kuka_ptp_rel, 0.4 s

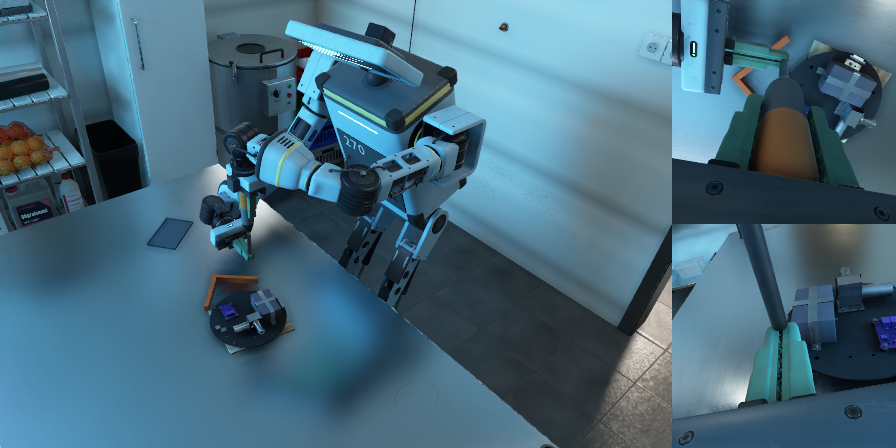R joints 50 8 -20 72 93 -76 100, 530 -7 108, 0 98 -19, 100 0 0, 1. L joints 111 7 -78 75 86 -102 67, 529 0 271, -1 0 -100, 0 100 0, 34. Torso joints 445. Base. Camera 1127 1029 1113, -53 -60 -60, -77 64 5

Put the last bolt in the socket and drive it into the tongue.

R: GRIP(0.5)
L: PTP_REL {A1 0.05, A2 0.04, A3 0.09, A4 0.18, A5 0.07, A6 -0.12, A7 0.15}
L: GRIP(0.0)
